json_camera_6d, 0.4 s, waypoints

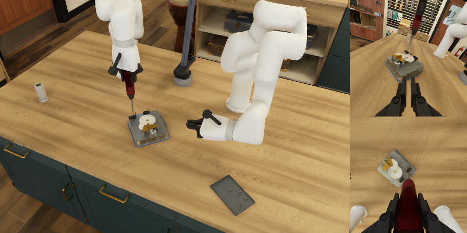R -186 -161 1214, 0 74 68, -91 -29 31, 36. L 73 33 1237, -89 -13 43, 35 -80 48, 8. Camera 1739, 0 -74 -68
{"right": {"position": [-0.186, -0.161, 1.214], "rotation": [-0.423, 0.611, -0.669, -0.906, -0.287, 0.311], "gripper": 0.036}, "left": {"position": [0.073, 0.033, 1.237], "rotation": [-0.280, -0.582, -0.763, 0.351, -0.802, 0.483], "gripper": 0.008}}

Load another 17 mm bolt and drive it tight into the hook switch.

{"right": {"position": [-0.187, -0.157, 1.216], "rotation": [-0.424, 0.611, -0.669, -0.906, -0.287, 0.312], "gripper": 0.020}, "left": {"position": [0.073, 0.033, 1.237], "rotation": [-0.280, -0.582, -0.763, 0.351, -0.802, 0.483], "gripper": 0.009}}
